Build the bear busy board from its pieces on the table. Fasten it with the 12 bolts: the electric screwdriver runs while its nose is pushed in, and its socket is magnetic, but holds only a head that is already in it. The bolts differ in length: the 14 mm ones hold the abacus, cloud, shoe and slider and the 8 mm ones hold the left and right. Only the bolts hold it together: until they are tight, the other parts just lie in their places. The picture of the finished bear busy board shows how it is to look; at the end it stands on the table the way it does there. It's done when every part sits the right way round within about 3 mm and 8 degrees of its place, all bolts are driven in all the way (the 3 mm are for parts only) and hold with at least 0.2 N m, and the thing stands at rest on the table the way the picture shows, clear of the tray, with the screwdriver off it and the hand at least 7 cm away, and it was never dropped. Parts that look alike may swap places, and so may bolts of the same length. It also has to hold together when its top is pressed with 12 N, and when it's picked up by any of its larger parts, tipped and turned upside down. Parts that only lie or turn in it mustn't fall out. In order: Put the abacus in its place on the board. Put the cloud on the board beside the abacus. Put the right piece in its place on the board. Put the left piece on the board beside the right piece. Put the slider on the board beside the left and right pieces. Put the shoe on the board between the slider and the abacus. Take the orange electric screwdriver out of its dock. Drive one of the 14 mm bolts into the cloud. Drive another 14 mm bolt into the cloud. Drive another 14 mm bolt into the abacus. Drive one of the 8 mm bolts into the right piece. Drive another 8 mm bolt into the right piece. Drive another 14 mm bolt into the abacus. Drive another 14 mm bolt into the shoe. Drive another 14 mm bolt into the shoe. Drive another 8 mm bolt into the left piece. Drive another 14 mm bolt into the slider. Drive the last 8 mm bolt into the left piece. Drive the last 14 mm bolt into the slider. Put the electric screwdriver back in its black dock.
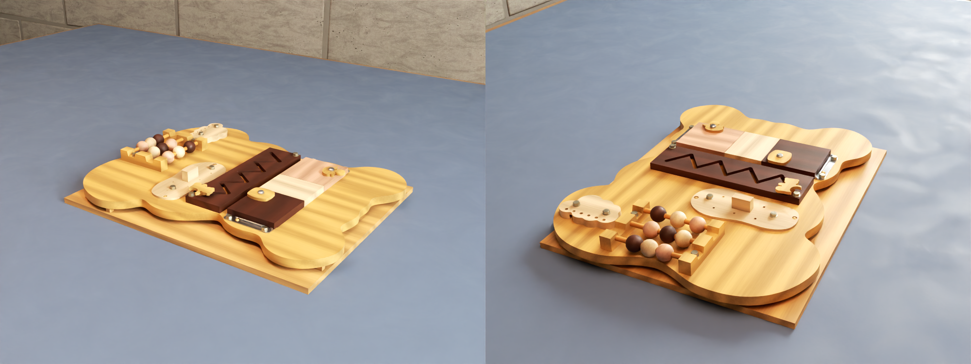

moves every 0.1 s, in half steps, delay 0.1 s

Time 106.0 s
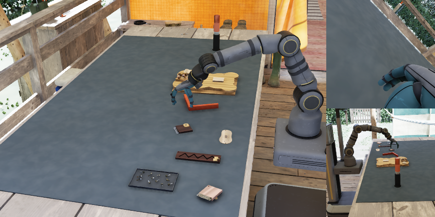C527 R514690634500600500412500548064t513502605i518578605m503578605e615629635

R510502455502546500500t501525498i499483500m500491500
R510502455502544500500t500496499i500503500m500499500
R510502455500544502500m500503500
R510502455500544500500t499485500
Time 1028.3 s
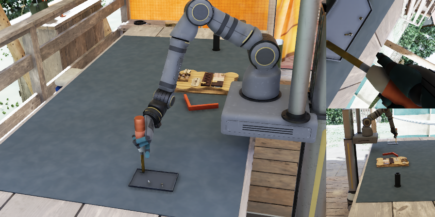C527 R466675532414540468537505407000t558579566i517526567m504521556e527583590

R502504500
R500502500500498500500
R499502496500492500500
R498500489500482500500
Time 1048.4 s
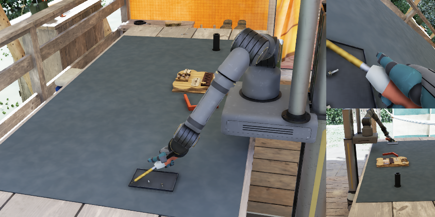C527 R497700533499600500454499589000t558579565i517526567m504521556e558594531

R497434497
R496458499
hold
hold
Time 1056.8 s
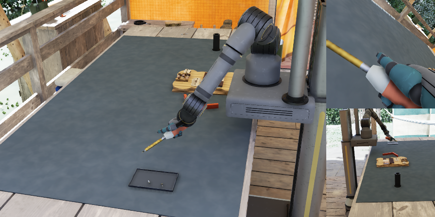C527 R505691563499600501453499588000t558579565i517526567m504521556e569587564

hold
hold
hold
hold
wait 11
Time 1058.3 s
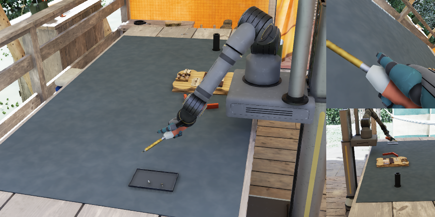C527 R505691563499600501453499588000t558579565i517526567m504521556e569587564

hold
hold
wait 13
R500480529502492492500
R499458563506484481500
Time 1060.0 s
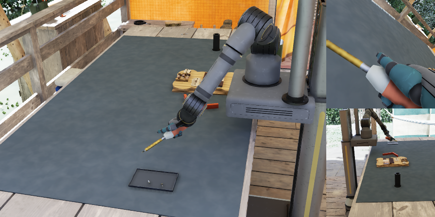C527 R505691563499600501453499588000t558579565i517526567m504521556e569587564

R496438593510476473500
R494430603511472470500
R492428605511470470500
R490432606511470470500
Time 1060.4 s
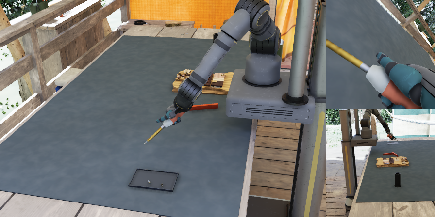C527 R505682577513599506442503582000t558579565i517526567m504521556e567577572

R487442610508468471500
R486452612508468473500
R484460613507466475500
R484466613507462479500
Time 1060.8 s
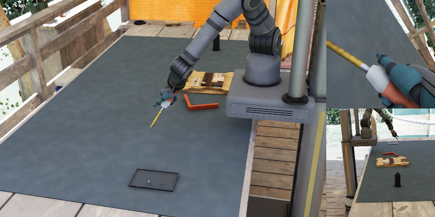C527 R503671597529595515428511569000t558579565i517526567m504521556e564568585

R484472615504460480500
R485478616503460484500
R488482614503458488500
R488486612502456492500
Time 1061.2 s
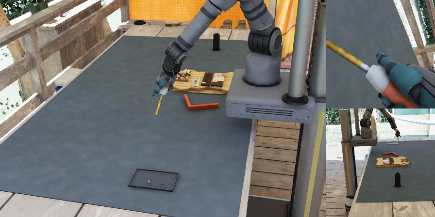C527 R501666618536590526416519550000t558579565i517526567m504521556e563563596

R489490608501456494500
R492492605500456498500
R495494601500456500500
R497492598499456504500
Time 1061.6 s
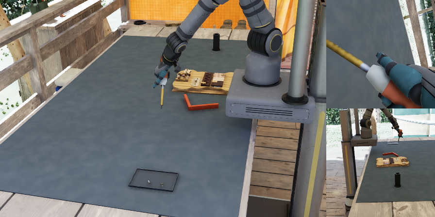C527 R499665638531588536406523526000t558579565i517526567m504521556e562560605

R500494596501456506500
R501494592500456508500
R504496585502460509500
R506494577502464511500
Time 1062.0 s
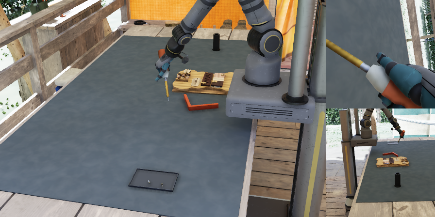C527 R498664656518588543402521499000t558579565i517526567m504521556e563559616

R509492572502466511500
R513490574503464515500e534500581
R516488579504462517500
R524490581504460517500
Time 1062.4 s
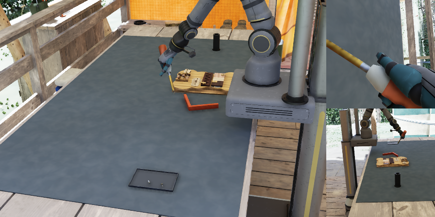C527 R499663669502588547404515476000t558579565i517526567m504521556e568558631

R530490580504460517500
R534490581506460518500
R536488581508462518500
R542488583510464519500
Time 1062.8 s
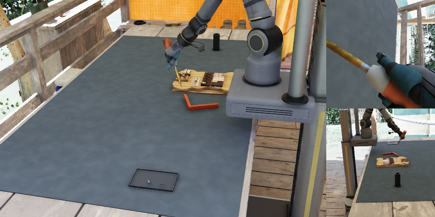C527 R503661684480585548412506453000t558579565i517526567m504521556e571559640

R546488581512464521500
R550488582514466521500
R552488583514468521500
R556488582514470521500
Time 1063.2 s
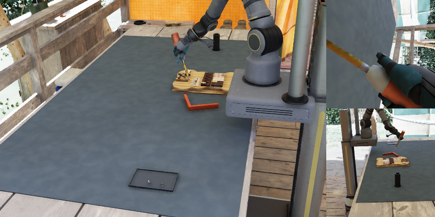C527 R510659699458578547425500434000t558579565i517526567m504521556e572563649

R560490580516470522500
R565494579516472520500
R565500577516474520500
R568506576516478520500
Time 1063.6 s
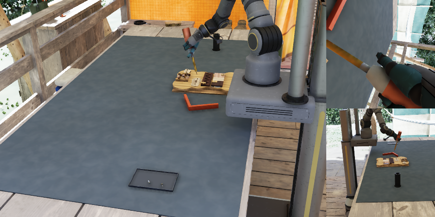C527 R520657713440566545439498421000t558579565i517526567m504521556e575570660

R568510576518480520500
R570514576518480520500
R569518578519482518500
R570520576517484518500
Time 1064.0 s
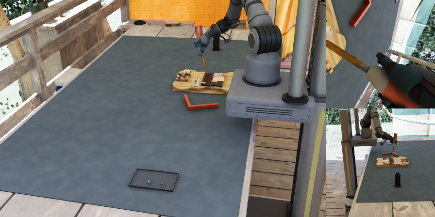C527 R532658727426553542451500413000t558579565i517526567m504521556e580581671

R563520569515486516500
R550526552512490513500
R534530534509494508500
R517522518505498505500
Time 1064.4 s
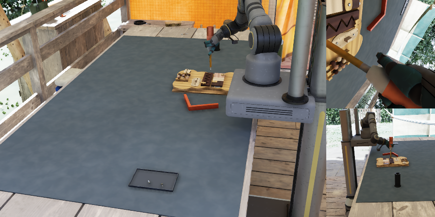C527 R544662740417541538460504409000t558579565i517526567m504521556e587597680

hold
hold
hold
hold
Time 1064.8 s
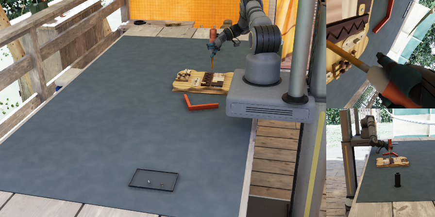C527 R546665742416538538461505408000t558579565i517526567m504521556e589603682

hold
hold
hold
hold
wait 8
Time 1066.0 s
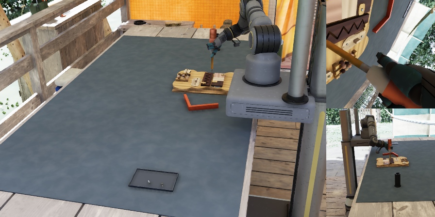C527 R546665742416538538460505408000t558579565i517526567m504521556e589603682

hold
hold
hold
hold
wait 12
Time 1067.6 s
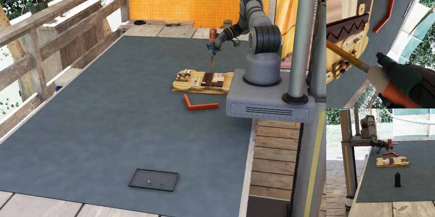C527 R546665742416538538460505408000t558579565i517526567m504521556e589603682

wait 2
R500502498
R502506498498500498500
R502508498
R500510498
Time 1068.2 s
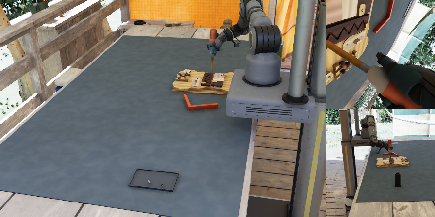C527 R546666742416538538460505408000t558579565i517526567m504521556e589603682

R498510498500500498500
R498510498
R500510500
R500510500
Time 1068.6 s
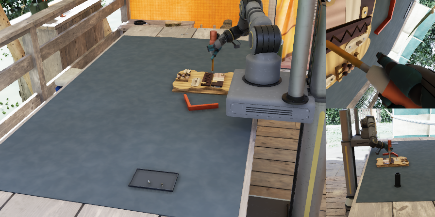C527 R546668742416539538460505408000t558579565i517526567m504521556e589604682

R500510500
R498510498
hold
R498498500
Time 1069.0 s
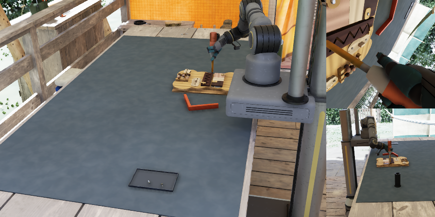C527 R546670742416539538460505408000t558579565i517526567m504521556e589606683

R500496500
hold
hold
hold
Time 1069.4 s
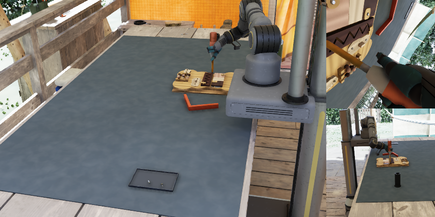C527 R546669742416539538460505408000t558579565i517526567m504521556e589605682

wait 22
R498504498
R498510498
hold
hold
hold
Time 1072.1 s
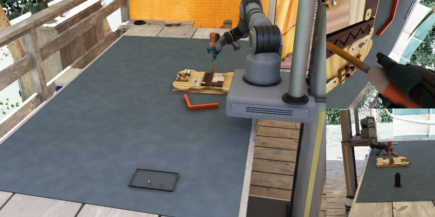C527 R546670742416539538460505408000t558579565i517526567m504521556e589606683

hold
R500504500
hold
hold
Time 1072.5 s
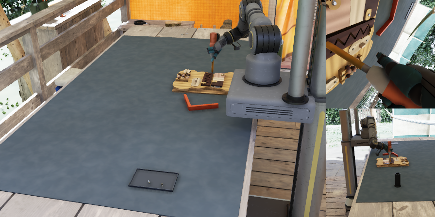C527 R546670742416539538460505408000t558579565i517526567m504521556e589606683

hold
hold
R498506500
hold
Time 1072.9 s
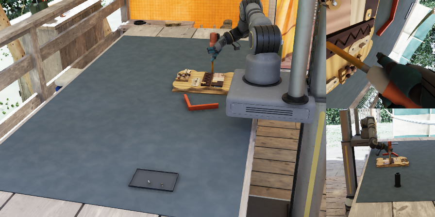C527 R546670742416539538460505408000t558579565i517526567m504521556e589606683

hold
hold
hold
R500504500
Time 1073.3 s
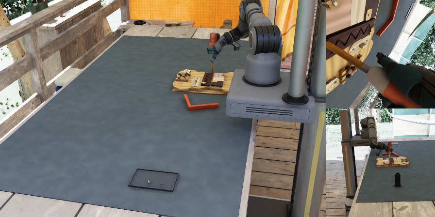C527 R546671742416539538460505408000t558579565i517526567m504521556e589606683

hold
hold
hold
hold
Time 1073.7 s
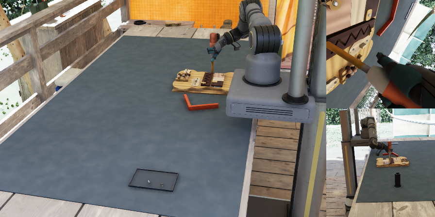C527 R546671742416539538460505408000t558579565i517526567m504521556e589606683

R498506500
hold
hold
hold
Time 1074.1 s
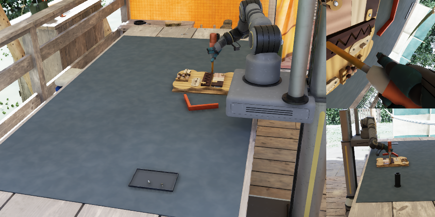C527 R546671742416539538460505408000t558579565i517526567m504521556e589607683

hold
hold
R500504498
hold
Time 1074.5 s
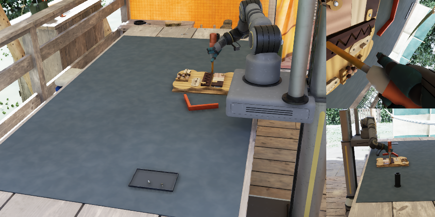C527 R546671742416539538460505408000t558579565i517526567m504521556e589607683

hold
hold
R500506500
hold
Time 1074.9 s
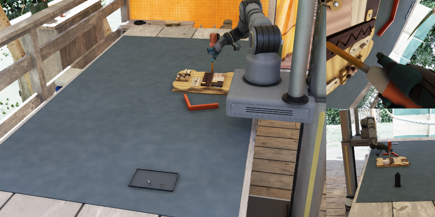C527 R546671742416539538460505408000t558579565i517526567m504521556e589606683

hold
hold
hold
hold
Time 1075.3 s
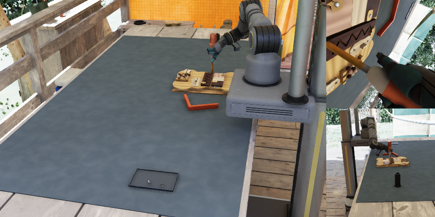C527 R546671742416539538460505408000t558579565i517526567m504521556e589607683

hold
hold
hold
hold
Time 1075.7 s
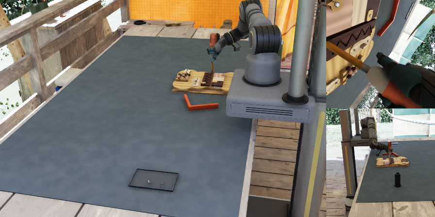C527 R546671742416539538460505408000t558579565i517526567m504521556e589607683

R498506500
hold
hold
hold
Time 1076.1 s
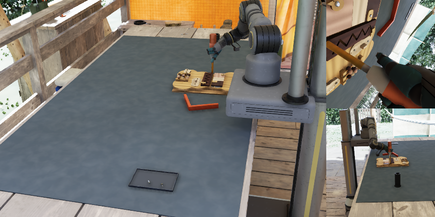C527 R546672742416539538461505408000t558579566i517526568m504521556e589607683

R500504498
hold
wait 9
R500502498500498500500
R500500498500496500500
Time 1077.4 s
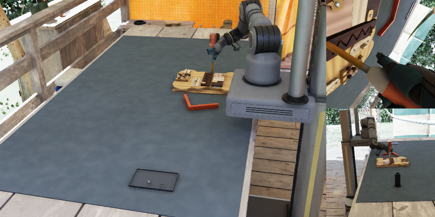C527 R546672742416539538460505408000t558579566i517526567m504521556e589607683

R500496498500494500500
R500494500
R500494500
R500490500
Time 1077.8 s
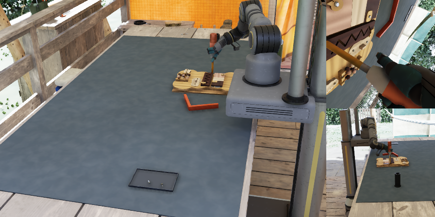C527 R546671741415539536463505407000t558579566i517526567m504521556e589607683

R500486498
R498484498
R498488498
R498490500
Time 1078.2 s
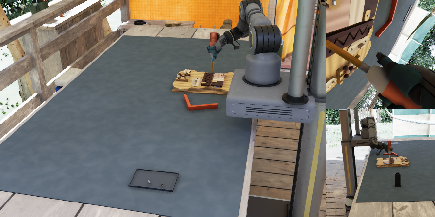C527 R547669741415539536463505407000t558579566i517526567m504521556e589606683

R498492500
hold
hold
hold
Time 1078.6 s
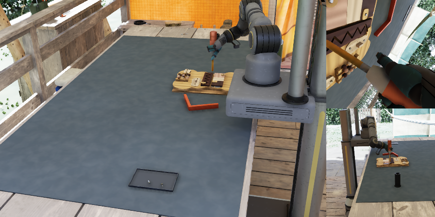C527 R546668741415539536463505407000t558579566i517526567m504521556e588605683

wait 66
R498496498
R490484481497498493500
R475472462497498485500
R457472434497496477500
R444480410494496470500
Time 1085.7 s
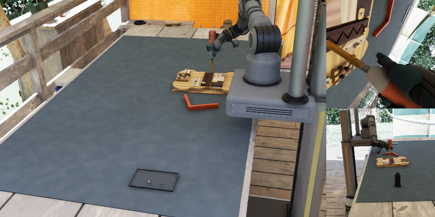C527 R545666739416542535464505407000t558579566i517526567m504521556e586600681

R435488394493494466500
R434490388493494466500
R434494386495494466500
R435496384497494467500
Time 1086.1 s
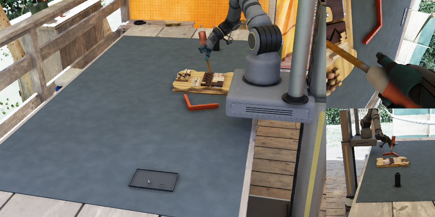C527 R534664721425558532467509406000t558579566i517526567m504521556e576582671

R437502382497494467500
R440504381497496467500
R442508381498496469500e480456432
R444510382500494471500
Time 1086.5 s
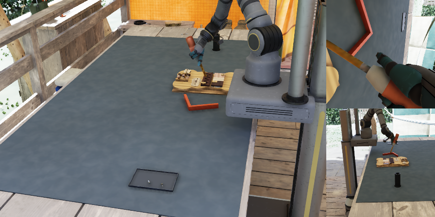C527 R523665700437572529472514405000t558579566i517526567m504521556e569570658

R447512382501494476500
R450512381501494476500
R452512379503496478500
R454510380502496480500
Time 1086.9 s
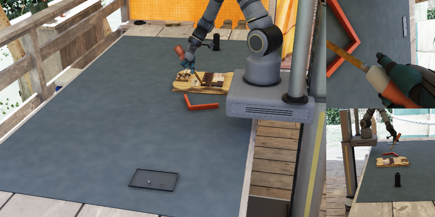C527 R513668679449581528478518404000t558579566i517526567m504521556e566564647

R457510378504494482500
R459510377505494485500
R461508375507494487500
R463508376506494489500
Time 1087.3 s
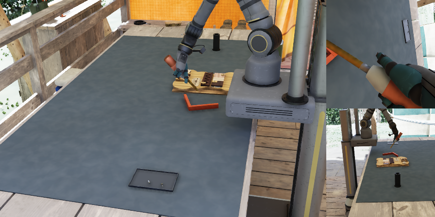C527 R505670657457586529483524404000t558579566i517526567m504521556e564561637

R465506376506494493500
R467504376507496495500
R469500377509496498500
R470498375508496500500
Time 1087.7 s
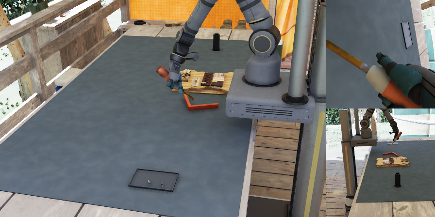C527 R498672634461587531487529405000t558579566i517526567m504521556e561560629

R472496373507496504500
R474496372507498508500
R478494373508500510500
R480494373508500512500
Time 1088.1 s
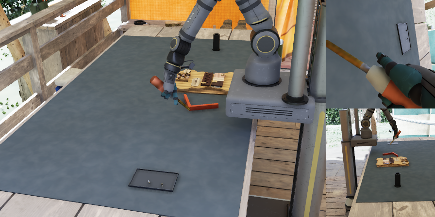C527 R493672611459584536489534407000t558579566i517526567m504521556e559560621

R482490375507500514500
R484486376504502517500
R487484379504504519500
R489484381504508521500
